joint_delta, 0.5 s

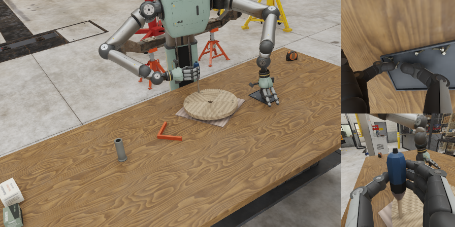R joints 28 62 -60 112 -17 41 133, 419 -65 957, 3 100 0, 100 -3 1, 25, tips 0 -23 145, 23 20 147, 0 19 146, -23 19 146. L joints 76 42 -99 80 -61 -15 122, 617 280 766, 21 0 -98, -98 8 -21, 8, tips 0 13 129, 23 -100 131, 0 -12 131, -23 -102 129. Torso joints 725. Base. Camera 2112 -591 1801, -83 17 -53, 27 96 -11

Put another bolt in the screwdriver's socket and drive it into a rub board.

R499499497496497497497485t500532485i500483493m500481493r500480492 L505474493477463500509502t500502501i500498498m500500500r500500500 B500500500
